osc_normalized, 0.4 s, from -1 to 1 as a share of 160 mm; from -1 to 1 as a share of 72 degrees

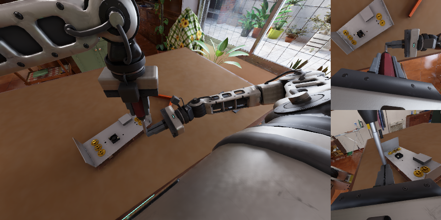R 308 -102 93, 17 96 -23, 99 -17 0, 2. L 310 -91 227, 0 0 -100, -51 -86 0, 28. Base. Head -33 50. Camera 104 -42 465, 54 -35 -77, -55 -84 0

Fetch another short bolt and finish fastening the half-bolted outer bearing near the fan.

[0.001, 0.000, -0.002, 0.000, 0.000, 0.000, 0.72, 0.000, 0.000, 0.000, 0.000, 0.000, 0.000, 1.00, 0.000, 0.000, 0.000, 0.000, 0.000]
